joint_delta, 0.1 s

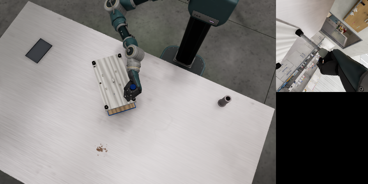R joints 42 53 -47 115 12 -34 -40, 647 -158 290, 96 -26 -8, 25 96 -14, 0, tips 35 65 102, 20 39 66, 5 37 66, -9 33 62, -22 33 57. Torso joints 692. Base. Camera 879 28 1310, -28 -13 -95, -45 89 1

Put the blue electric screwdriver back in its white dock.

R487495505497479505505500t500501499i501506492m500508495r498509494l500506492 B500500500
